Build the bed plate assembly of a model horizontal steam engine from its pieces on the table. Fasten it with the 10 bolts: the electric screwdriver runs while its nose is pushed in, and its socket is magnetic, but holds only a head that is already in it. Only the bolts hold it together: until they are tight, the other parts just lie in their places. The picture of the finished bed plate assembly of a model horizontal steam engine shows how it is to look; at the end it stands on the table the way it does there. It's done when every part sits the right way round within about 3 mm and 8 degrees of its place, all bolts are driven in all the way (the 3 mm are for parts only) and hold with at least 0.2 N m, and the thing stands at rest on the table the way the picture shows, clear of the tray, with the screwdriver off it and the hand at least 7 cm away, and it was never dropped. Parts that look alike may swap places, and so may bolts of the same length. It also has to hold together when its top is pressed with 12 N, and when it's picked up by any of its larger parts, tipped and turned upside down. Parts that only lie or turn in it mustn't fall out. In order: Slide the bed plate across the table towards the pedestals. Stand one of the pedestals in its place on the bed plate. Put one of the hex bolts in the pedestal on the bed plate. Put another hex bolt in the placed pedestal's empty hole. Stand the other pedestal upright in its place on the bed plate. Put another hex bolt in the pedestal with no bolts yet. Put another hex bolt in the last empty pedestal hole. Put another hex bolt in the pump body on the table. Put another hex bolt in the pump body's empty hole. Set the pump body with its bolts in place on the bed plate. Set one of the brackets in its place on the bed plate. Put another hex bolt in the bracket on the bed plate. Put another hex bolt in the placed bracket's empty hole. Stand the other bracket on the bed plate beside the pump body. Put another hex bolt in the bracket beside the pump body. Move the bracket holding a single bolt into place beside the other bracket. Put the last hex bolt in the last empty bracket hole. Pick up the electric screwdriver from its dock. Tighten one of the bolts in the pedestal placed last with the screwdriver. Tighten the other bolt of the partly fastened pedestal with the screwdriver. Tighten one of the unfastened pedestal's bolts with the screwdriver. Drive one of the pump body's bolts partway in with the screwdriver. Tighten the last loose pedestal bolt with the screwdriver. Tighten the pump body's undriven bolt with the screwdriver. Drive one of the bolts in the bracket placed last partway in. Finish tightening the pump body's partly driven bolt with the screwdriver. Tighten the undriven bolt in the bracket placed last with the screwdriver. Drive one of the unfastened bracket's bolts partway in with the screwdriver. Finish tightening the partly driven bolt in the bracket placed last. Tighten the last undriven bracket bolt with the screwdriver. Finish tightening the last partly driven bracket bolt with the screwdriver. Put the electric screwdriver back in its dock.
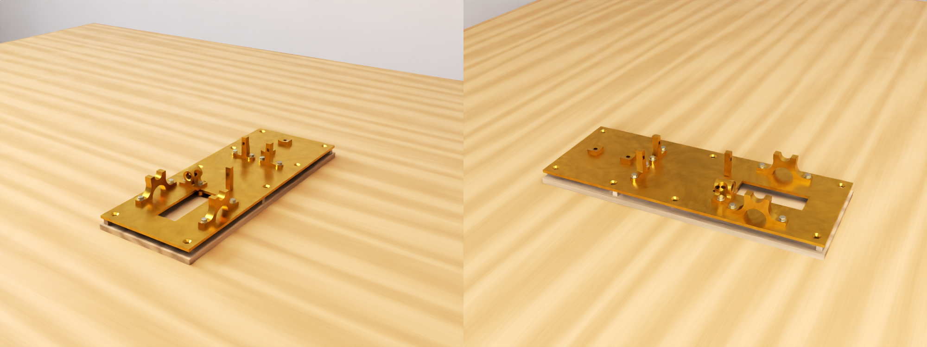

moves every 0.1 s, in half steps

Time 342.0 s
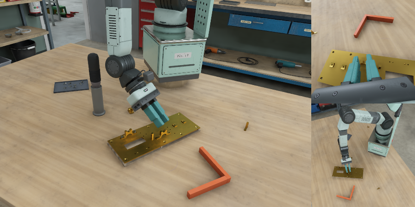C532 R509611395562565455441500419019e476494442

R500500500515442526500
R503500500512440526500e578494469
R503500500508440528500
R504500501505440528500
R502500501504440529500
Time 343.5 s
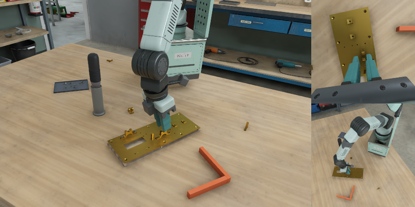C532 R510614395521597515558500419019e516493433

hold
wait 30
R500506500
R500518500
R500524500
R501524498
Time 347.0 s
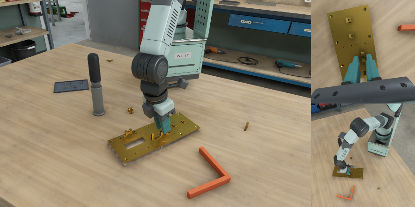C532 R510616395521596515558500418019e515495432

R501520498
R500516500
R500512500
R500508500
R500504500
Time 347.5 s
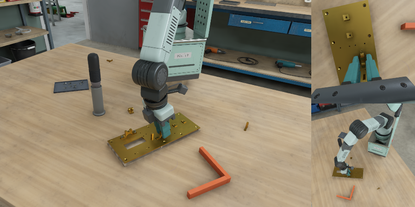C532 R510621395521596515558500418019e515498430

hold
hold
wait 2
Re479496503
hold
hold
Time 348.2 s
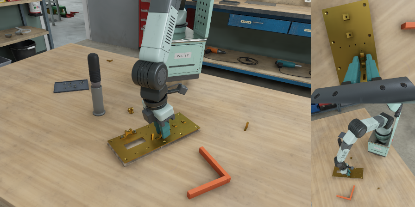C532 R510621395521597515558500418019e512497431

hold
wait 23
R500500500502500501481
hold
hold
hold
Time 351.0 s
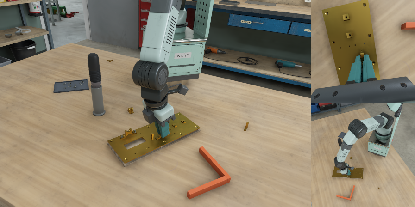C532 R510621395521597516558501418008e513498431

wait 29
R500498500
R498492499
R498482499
R498470496
R493460489
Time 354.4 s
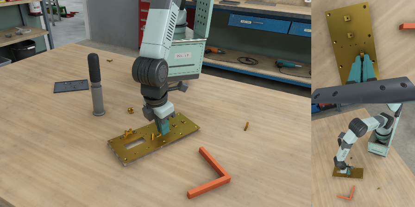C532 R510617395521597516558501418008e513495432

R482456477
R471458466500500497500
R460466454
R453480450
R451494449
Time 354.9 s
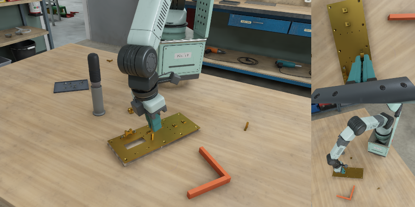C532 R503608387522596516558500419008e509495432

R455508454500500497500
R467520467
R481530479
R492534491
R498534499
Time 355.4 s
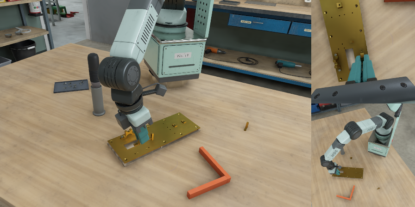C532 R494613377523596516558500418008e503507428

R500530500
R500522500
R499516502
R498512499
R498510499
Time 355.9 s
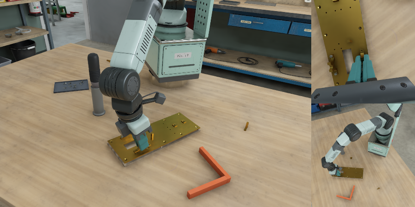C532 R494619377523596516558499418008e502511427

R500506500
hold
hold
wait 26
R499502502
hold
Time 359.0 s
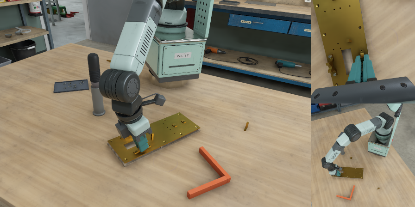C532 R493620377523596516558499418008e502512427

R500504500
hold
R500504500
hold
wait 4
Re485498503
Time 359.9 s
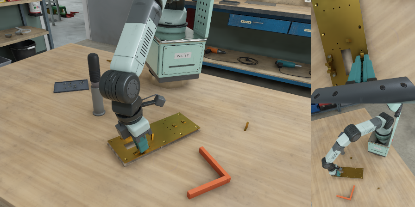C532 R493621377523596515558499418008e502512427

hold
hold
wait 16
R500502500500500500514
R500502500500500500506
hold
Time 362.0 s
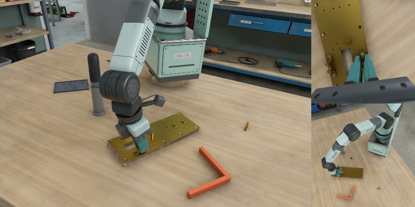C532 R493621378523596515558499418019e500512428

hold
hold
hold
hold
hold
R500500500
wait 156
R500496500
R500490500
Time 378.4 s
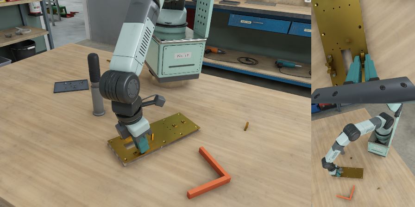C532 R493621377523596515558499418014e500512428

R500480500
R498468499
R491456498500504500500
R477448499501512498500
R460446501504520495500
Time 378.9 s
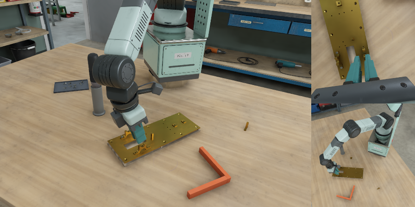C532 R490610377525596514553499415014e499505430

R442446501505528494500
R428450505504538493503
R412458512503548490500
R400472520502554488495
R390484526502556488500
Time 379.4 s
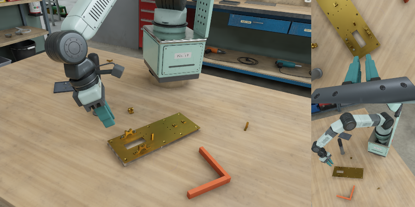C532 R468599380537593504514499401017e485501435

R392492530503556487500
R393496538500558487500
R398500548497558487500
R403502554497558487500
R411504556496556489500e446488546
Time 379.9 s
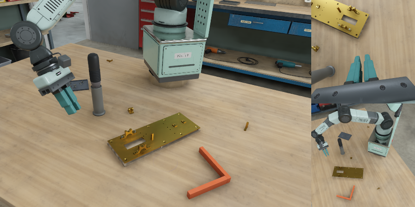C532 R440599392544588482462500408012e465501446

R418500564493556489500
R420500574493558489500
R426500579492556491500
R427504590492558491500
R437502594491558492500e464468569
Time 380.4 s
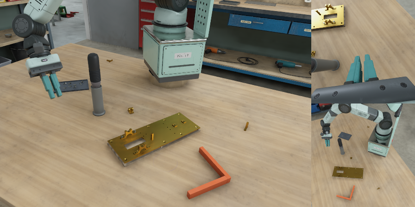C532 R420599413535582454420500440012e452494463

R448500600490558494500
R457494602490556497500
R463494607490556497500
R473498610488558495500e482466581
R486502608488556498500
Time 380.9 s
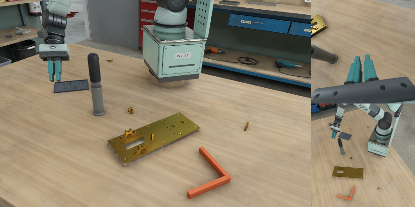C532 R410598441507575434401500490012e446484484

R493508611487558500500
R500512607489556501500
R504522605489554501500e481504557
R507530594490550502500
R509542580492542504500
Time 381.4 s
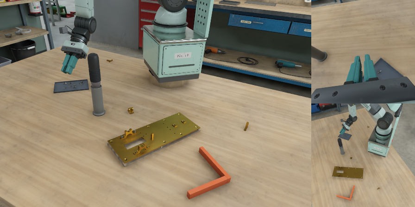C532 R411604468472567431407500538012e441483501

R511548561493534505500
R512550539496524502500
R509552523497514500500
R505550509499506502500
R503542503
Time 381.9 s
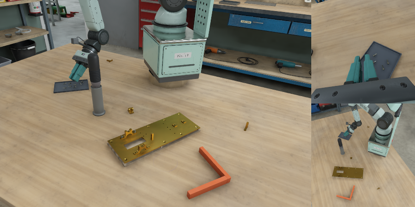C532 R413616476461564434414500552012e433497505

R501522498
R500506500
R500500500
hold
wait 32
R500506500
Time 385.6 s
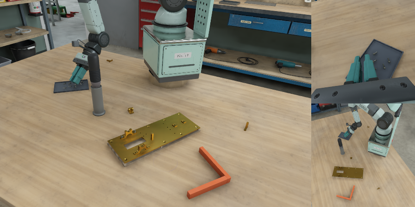C532 R413619476460564435415500552012e432500505

R497516500
R496520499500498500500
R497516500
R499512502
R500508500
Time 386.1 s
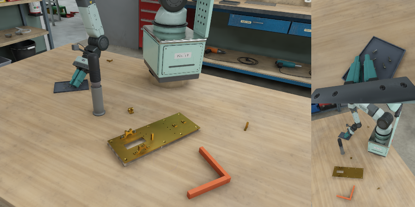C532 R412623476461564434414500551012e430504505

R500504500
R500502500
hold
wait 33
R500500500500500500489
hold
